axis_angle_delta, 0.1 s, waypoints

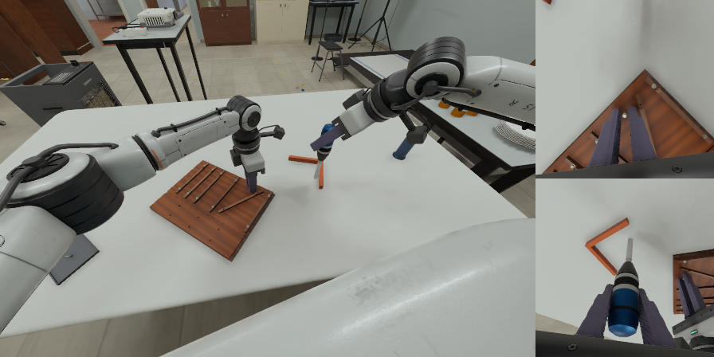R 461 -299 186, 51 18 -84, -33 94 0, 37. L 496 -98 34, 0 0 -100, -100 -5 0, 14. Base. Head -20 50. Camera 143 -26 499, 60 -22 -77, -34 -94 0

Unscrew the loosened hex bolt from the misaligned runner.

right position: 0.0 0.0 0.1; rotation: -0.36 0.14 0.92 0.3; gripper: 2.7
left position: 0.0 -0.1 0.2
base: 0.0 0.0 0.0
head: 0.2 0.1
